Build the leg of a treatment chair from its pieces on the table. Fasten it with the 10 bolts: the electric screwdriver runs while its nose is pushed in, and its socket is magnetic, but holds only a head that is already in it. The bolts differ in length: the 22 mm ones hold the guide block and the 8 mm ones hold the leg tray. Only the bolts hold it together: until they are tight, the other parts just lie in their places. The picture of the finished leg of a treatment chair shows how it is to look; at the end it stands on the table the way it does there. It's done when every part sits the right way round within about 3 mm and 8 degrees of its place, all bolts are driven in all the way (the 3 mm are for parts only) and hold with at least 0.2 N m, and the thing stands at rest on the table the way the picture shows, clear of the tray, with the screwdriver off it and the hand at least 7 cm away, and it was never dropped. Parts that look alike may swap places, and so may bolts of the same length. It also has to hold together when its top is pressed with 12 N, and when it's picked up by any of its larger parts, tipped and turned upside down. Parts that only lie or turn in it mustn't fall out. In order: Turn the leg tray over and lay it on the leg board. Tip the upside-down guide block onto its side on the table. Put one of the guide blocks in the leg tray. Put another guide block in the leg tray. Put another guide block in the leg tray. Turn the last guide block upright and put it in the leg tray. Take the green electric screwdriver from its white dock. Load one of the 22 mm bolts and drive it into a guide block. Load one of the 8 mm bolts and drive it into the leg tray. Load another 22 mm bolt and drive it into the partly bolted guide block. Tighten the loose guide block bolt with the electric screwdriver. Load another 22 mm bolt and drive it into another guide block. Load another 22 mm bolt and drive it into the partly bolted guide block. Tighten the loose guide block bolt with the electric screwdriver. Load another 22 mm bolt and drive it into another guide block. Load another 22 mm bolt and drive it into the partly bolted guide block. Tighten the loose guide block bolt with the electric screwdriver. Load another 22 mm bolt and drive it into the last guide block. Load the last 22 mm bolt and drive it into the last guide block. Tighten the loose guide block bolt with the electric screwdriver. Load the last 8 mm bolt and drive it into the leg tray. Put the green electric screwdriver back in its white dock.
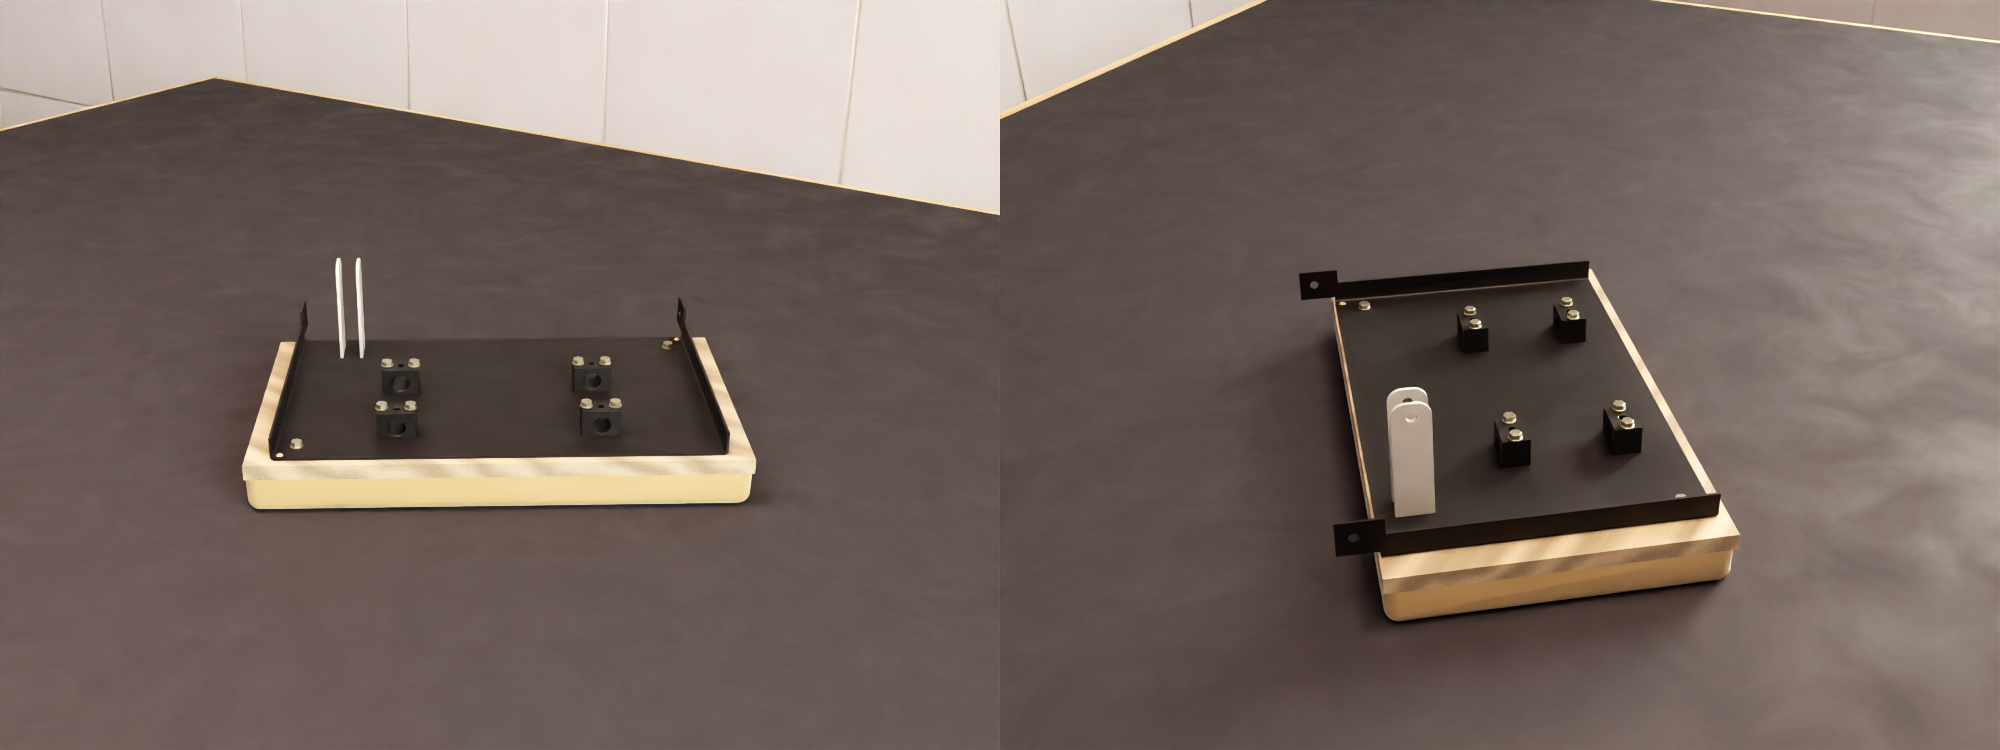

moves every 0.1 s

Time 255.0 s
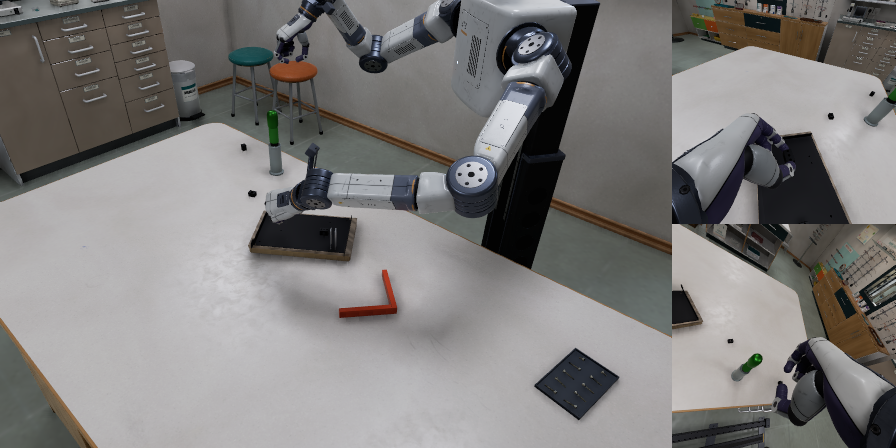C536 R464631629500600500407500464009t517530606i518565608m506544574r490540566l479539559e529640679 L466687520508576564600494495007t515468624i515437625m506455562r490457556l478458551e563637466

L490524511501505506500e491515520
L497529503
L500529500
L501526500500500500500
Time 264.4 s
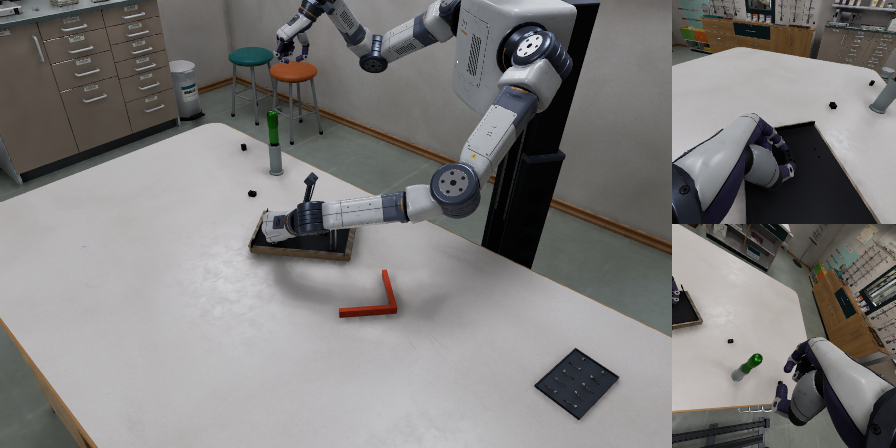C536 R464631629500600500407500464009t517530606i518565608m506544574r490540566l479539559e529640679 L462705524506576564599501488007t515468624i515437625m506455562r490457556l478458551e560647477

Lt500497499i501503499
Lt500501500i500499500
Lt500503500i499497500
Lt500504500i499496500
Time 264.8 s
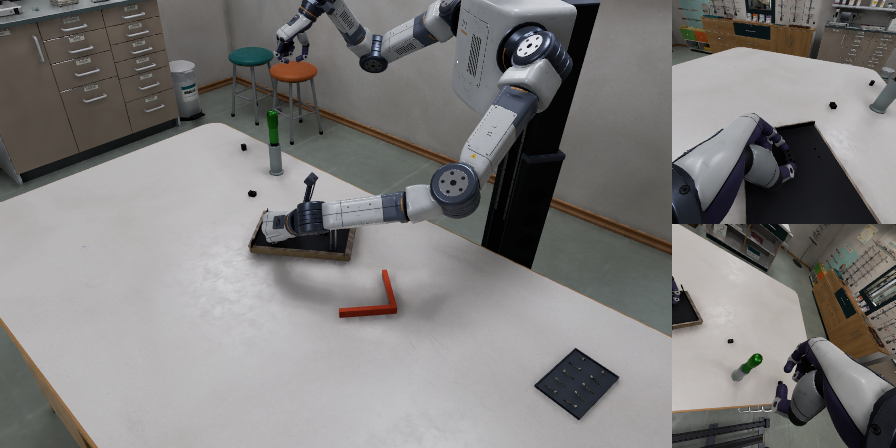C536 R464631629500600500407500464009t517530606i518565608m506544574r490540566l479539559e529640679 L462705524506576564599501488010t515470624i515436625m506455562r490457556l478458551e560647477

Li500497500
Lt500503500
hold
hold
hold
Lt499501500
hold
hold
hold
Lt499501501
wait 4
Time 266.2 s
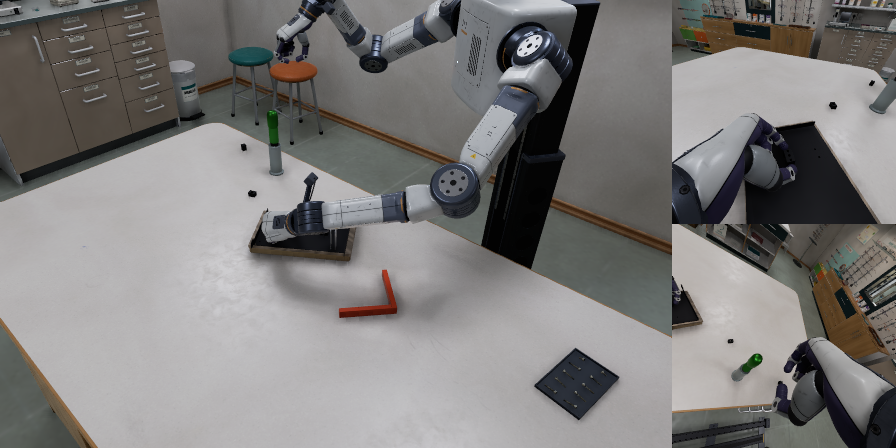C536 R464631629500600500407500464009t517530606i518565608m506544574r490540566l479539559e529640679 L462705524507576564599501488015t515474624i515433625m506455562r490457556l478458551e560647477

hold
hold
hold
hold
Lt500502500
hold
L500501501t499502499
hold
hold
hold
Lt499500500
hold
Lt499500501
hold
hold
hold
L500501500
hold
Lt499500500
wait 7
Lt500499500
hold
hold
Lt499500500
hold
hold
hold
Lt499500499
hold
hold
hold
hold
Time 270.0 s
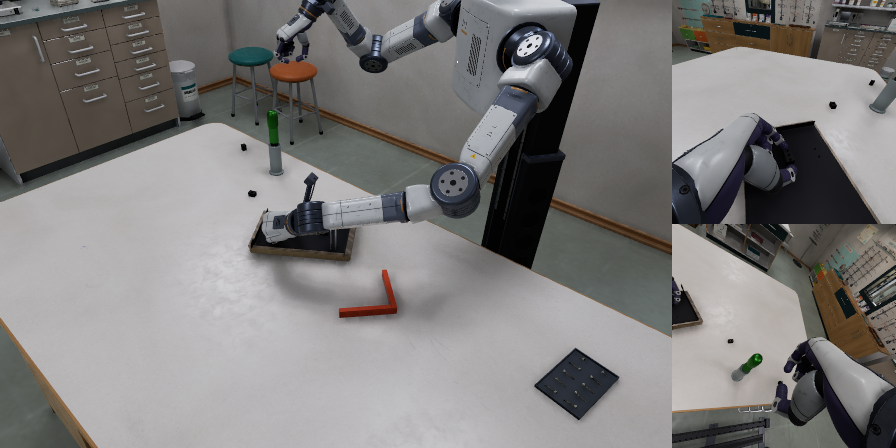C536 R464631629500600500407500464009t517530606i518565608m506544574r490540566l479539559e529640679 L462705524507576564599501488015t515473623i515433625m506455562r490457556l478458551e560647477

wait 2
Lt499499501
Lt498499501
L500499499
L500496498
L500490496
L499480495t501501500m500501503r500501502l500501501
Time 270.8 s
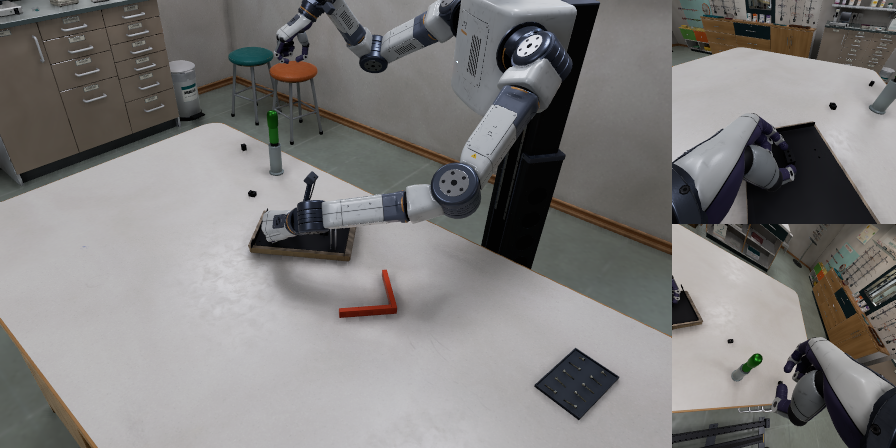C536 R464631629500600500407500464009t517530606i518565608m506544574r490540566l479539559e529640679 L462704523507576564599501488014t514473624i515433625m506455562r490457556l478458551e560646476

L500469493t501502500i499499500m500501506r500500504l500501503
L501458493499501502500m500500507r500501504l500501503
L505454494498504505500t501502500i500499500m500501504r500503504l501502506
L512460498495510510500i500499500m500500502r500503504l500501503
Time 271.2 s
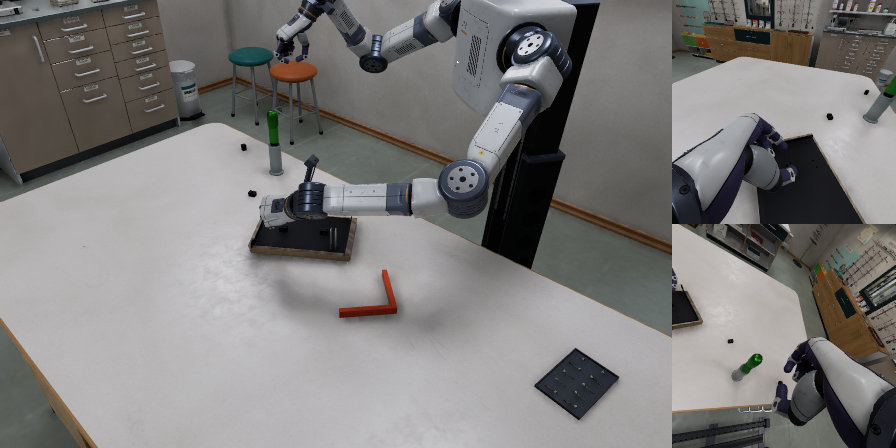C536 R464631629500600500407500464009t517530606i518565608m506544574r490540566l479539559e529640679 L462690521505577563599504487016t514475624i515431625m507456569r490458560l478460555e562640469

L519467501492515515500t501498500i501501500m500501505r500502506l501501505
L524474505490519520500t501493499i501506499m500500503r500500503l500500502e520493482
L527477506490521522500t501489498i501510498m500500499r500499499l501499499
L529479506489522522500t501490498i501510498m500500497r500500497l501500497
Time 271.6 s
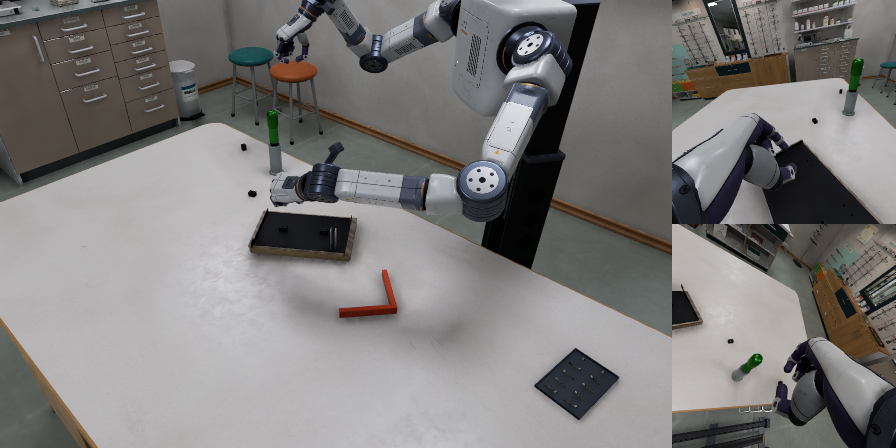C536 R464631629500600500407500464009t517530606i518565608m506544574r490540566l479539559e529640679 L469679521500584554592521467011t516471624i516434625m507457572r490460565l479461559e570637462

L529479506489522522500t499505501i499496501m500500502r500500502l500500501
L529479506489522523500m500501503r500500502
L529480506489521523500r500500502l500500502
L530480506489521522500m499499502r500500501l500500501
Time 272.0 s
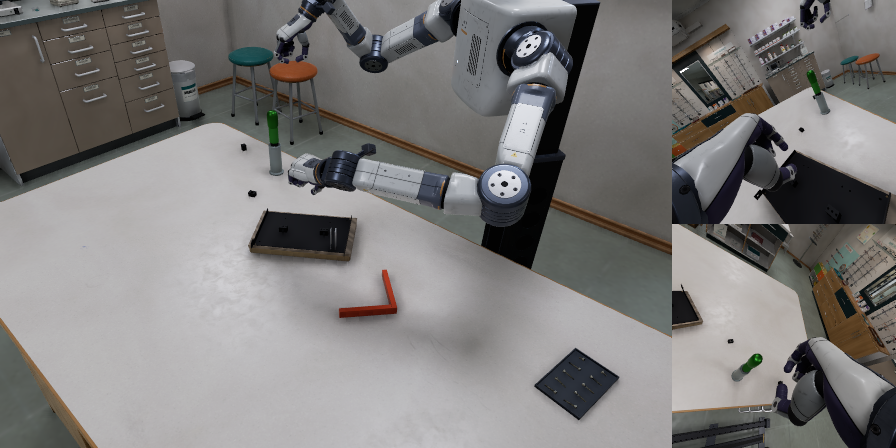C536 R464631629500600500407500464009t517530606i518565608m506544574r490540566l479539559e529640679 L480671523487590542568539438012t515472624i515434625m507457573r490460565l479461559e578637457

L530480506489522522500
L529480505489522522500
L529481505489522522500
L529481504489522523500
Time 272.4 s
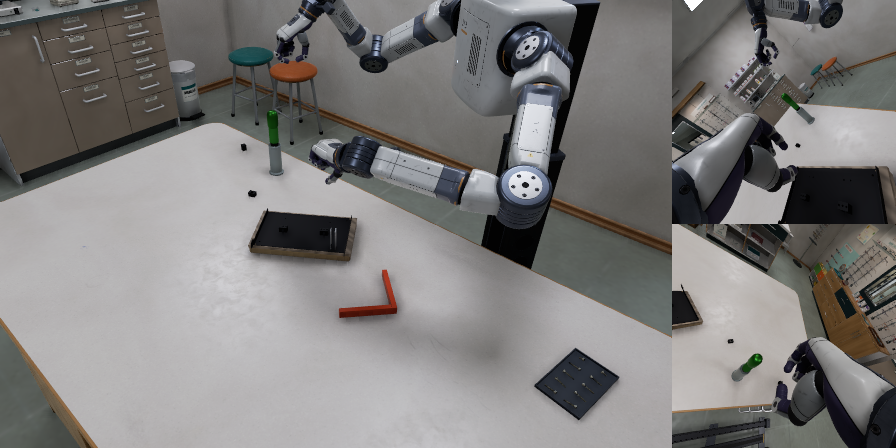C536 R464631629500600500407500464009t517530606i518565608m506544574r490540566l479539559e529640679 L492662525468589533529543415015t515474624i515432625m506456574r490460566l479461559e586635453

L529482505489522523500e516490490
L529481505489521523500
L529481505489521522500
L529481504489522522500
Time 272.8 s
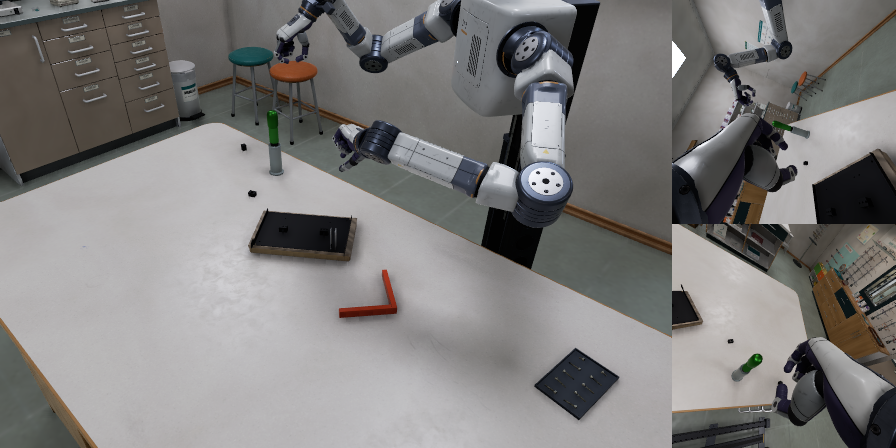C536 R464631629500600500407500464009t517530606i518565608m506544574r490540566l479539559e529640679 L502656526452582532496534406015t515474624i515432625m506456574r490460566l479461559e592631449

L529481504489522522500
L528482504489522522500
L526483504489520521500
L521486503491516517500
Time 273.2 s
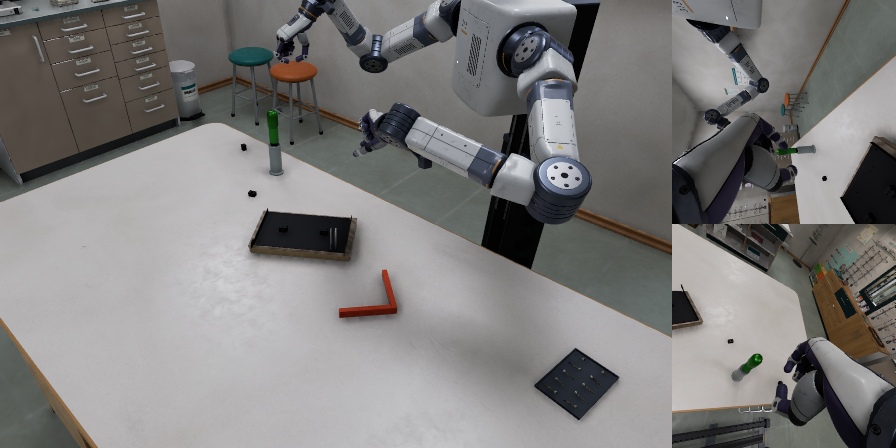C536 R464631629500600500407500464009t517530606i518565608m506544574r490540566l479539559e529640679 L514647528438569537458510410015t515474624i515432625m506456574r490460566l479461559e598626446

L515491502494511512500
L507495500
hold
L499500500500501500500
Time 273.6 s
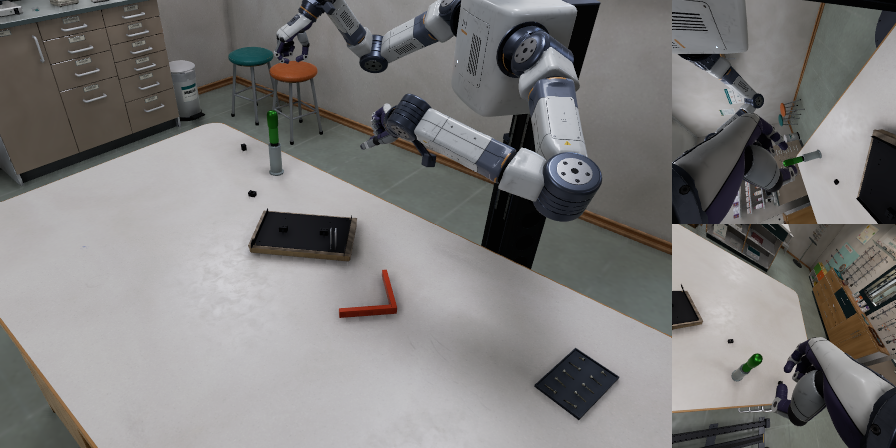C536 R464631629500600500407500464009t517530606i518565608m506544574r490540566l479539559e529640679 L518644529434564540448500414015t515474624i515432625m506456574r490460566l479461559e600624445

hold
hold
hold
B501498499
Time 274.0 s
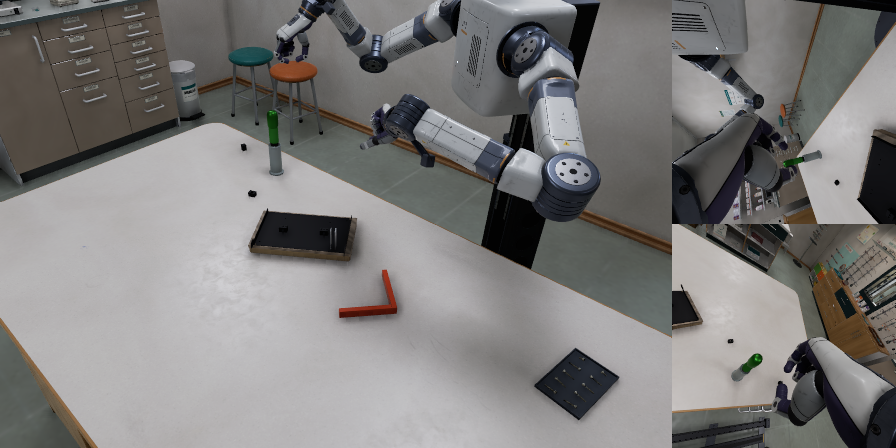C536 R464631629500600500407500464009t517530606i518565608m506544574r490540566l479539559e529640679 L517644529434564540448500415015t515474624i515432625m506456574r490460566l479461559e600625445

B504493496
B510487491
B516479486
B520472482
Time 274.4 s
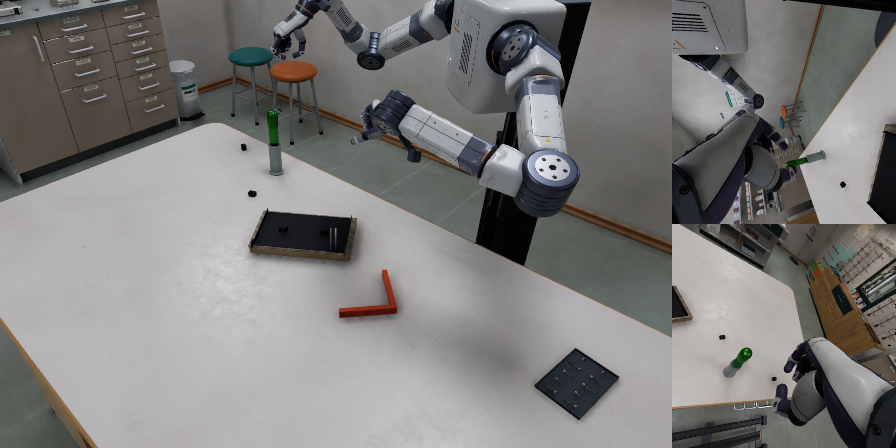C536 R460631639500600500406500467009t517530606i518565608m506544574r490540566l479539559e527640686 L510644537436564542445500416015t515474624i515432625m506456574r490460566l479461559e592625450

B526466478
B531461474
B535457471
B540454468
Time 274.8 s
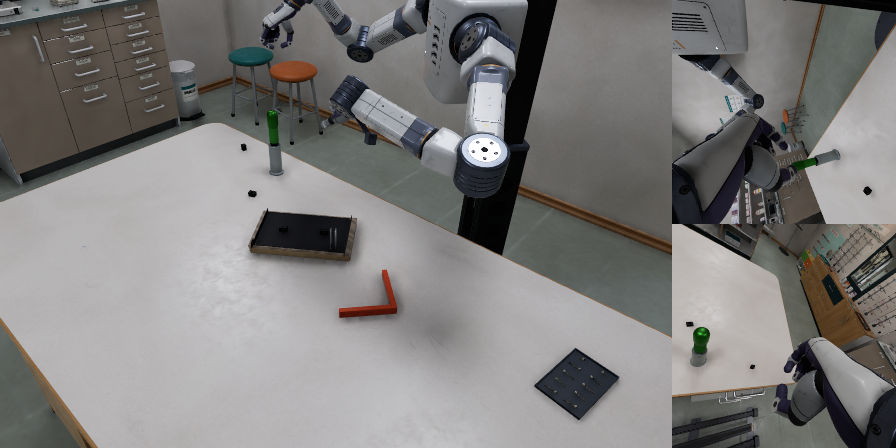C536 R448631666500600500403500474009t517530606i518565608m506544574r490540566l479539559e519640706 L490644560439564547439500421015t515474624i515432625m506456574r490460566l479461559e566625466

L499500501 B543451466
B546449465
B550450464
B552452463
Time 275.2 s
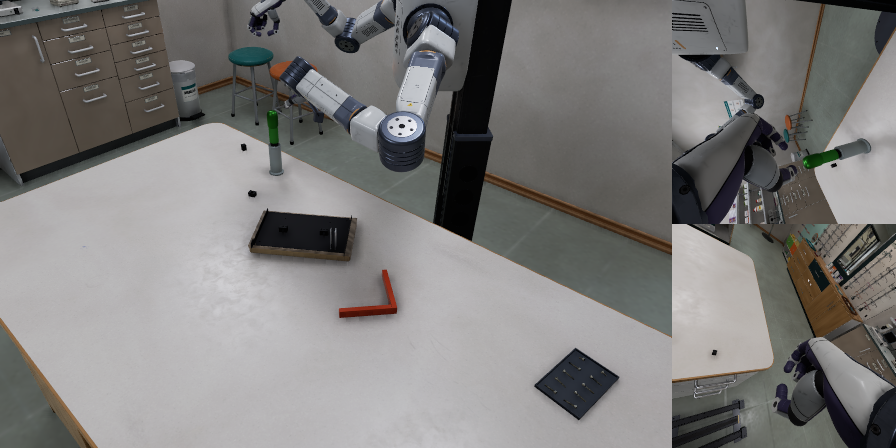C536 R434631701500600500401500485009t517530606i518565608m506544574r490540566l479539559e509640732 L464644592445564553431500428015t515474624i515432625m506456574r490460566l479461559e531625489

B552453463
B551455465
B550459466
B548463468
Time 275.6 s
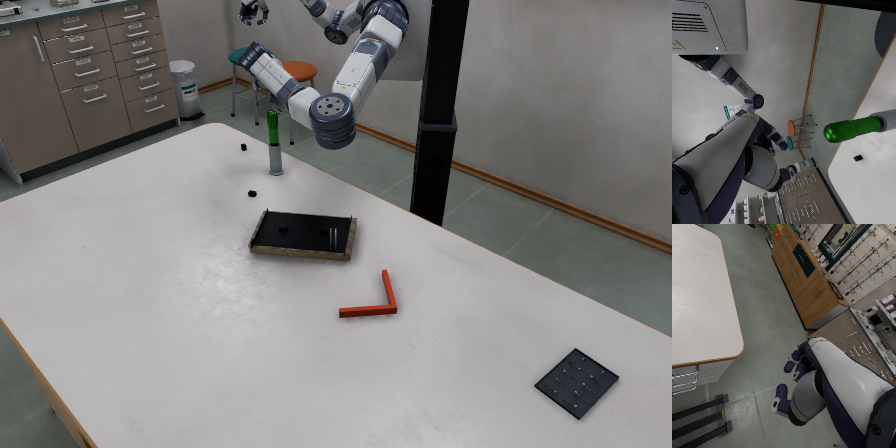C536 R421631735500600500400500495009t517530606i518565608m506544574r490540566l479539559e499640758 L440644623451564559423500436015t515474624i515432625m506456574r490460566l479461559e495625514

B544467471
B541472474
B536477478
B528482483
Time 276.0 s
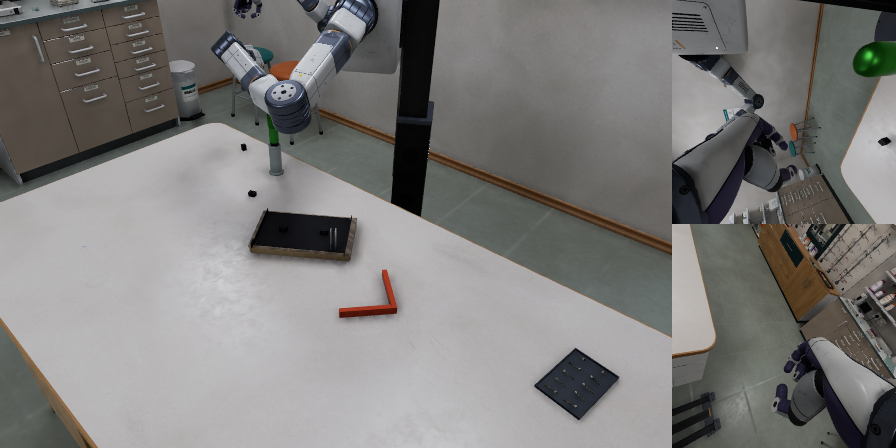C536 R413631757500600500400500502009t517530606i518565608m506544574r490540566l479539559e493640777 L423645644455564562419500441015t515474624i515432625m506456574r490460566l479461559e469625533

B521487487
B514491491
hold
hold
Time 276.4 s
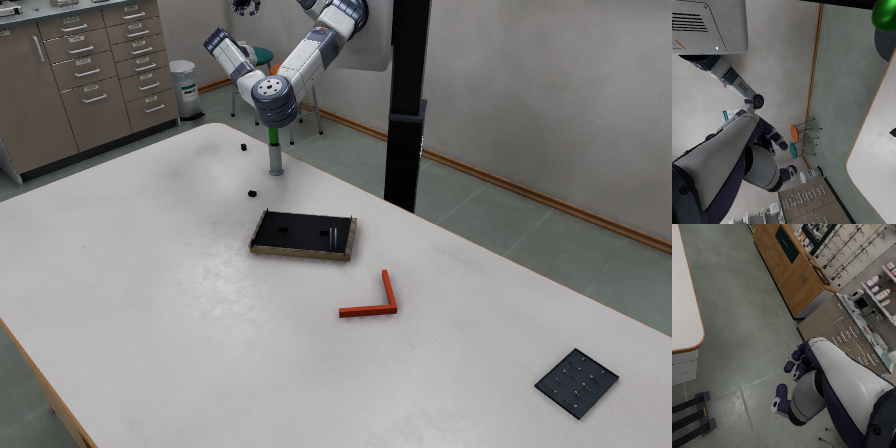C536 R411631764500600500400500504009t517530606i518565608m506544574r490540566l479539559e491640783 L419644651456564563418500443015t515474624i515432625m506456574r490460566l479461559e461625541

hold
hold
hold
hold
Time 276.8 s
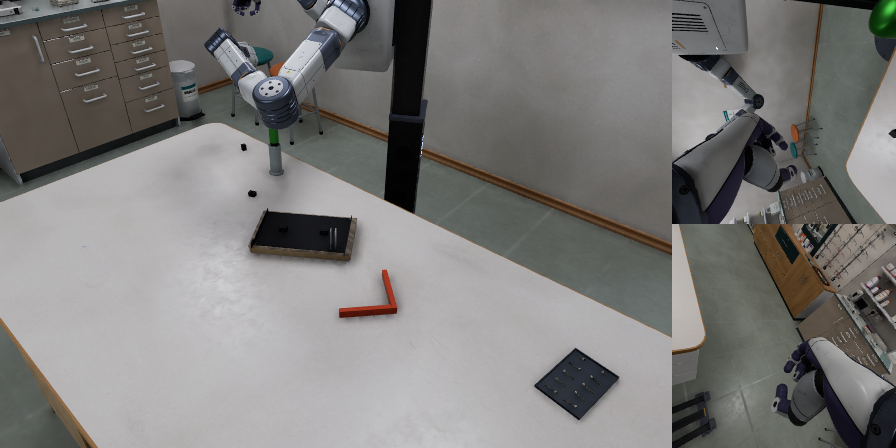C536 R411631763500600500400500504009t517530606i518565608m506544574r490540566l479539559e491640783 L420644650456564563418500443015t515474624i515432625m506456574r490460566l479461559e461624540

hold
hold
hold
hold
